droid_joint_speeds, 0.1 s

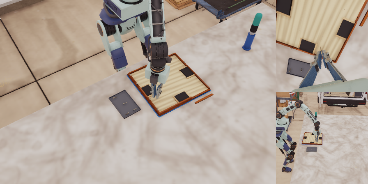R joints 16 53 -9 83 10 45 29, 565 -213 56, 0 0 -100, 84 54 0, 6. Torso joints 355. Base. Camera 1214 -738 1099, -53 34 -78, 56 83 -1

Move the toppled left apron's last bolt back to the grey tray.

[0.14, -0.07, -0.12, 0.17, 0.10, -0.09, 0.14, 1.00, 0.000, 0.000, 0.000, 0.00]
